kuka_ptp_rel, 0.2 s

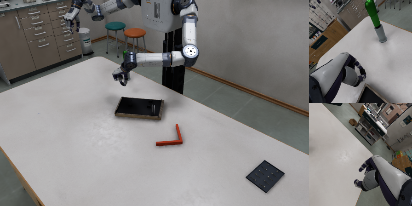R joints 46 52 -22 113 57 -92 24, 549 -300 340, 0 0 -100, 98 18 1, 17, tips 15 24 125, 15 69 126, 6 44 74, -10 40 66, -21 39 59. L joints 47 36 -59 88 87 -67 -54, 518 103 103, -1 -1 -100, 0 100 -1, 7, tips 16 -32 124, 16 -63 125, 7 -45 62, -10 -43 56, -22 -42 51. Torso joints 748. Base. Camera 1297 1085 856, -59 -55 -59, -68 73 0

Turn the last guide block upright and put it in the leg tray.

R: GRIP(17.1)
L: PTP_REL {A1 -2.24, A2 5.25, A3 2.25, A4 3.87, A5 -3.14, A6 4.34, A7 10.64}
L: GRIP(0.0)
